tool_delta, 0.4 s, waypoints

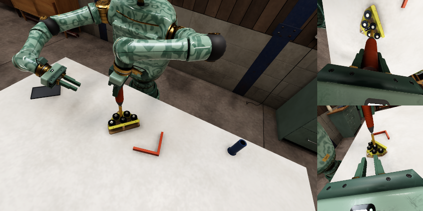R -318 514 514, 90 42 -13, -16 2 -99, 22. L -113 461 460, -22 97 6, -28 0 -96, 36. Base. Camera 711, 11 75 65, 99 -14 0

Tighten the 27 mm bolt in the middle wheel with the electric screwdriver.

R500500500 L515500507500500500491 B500500500
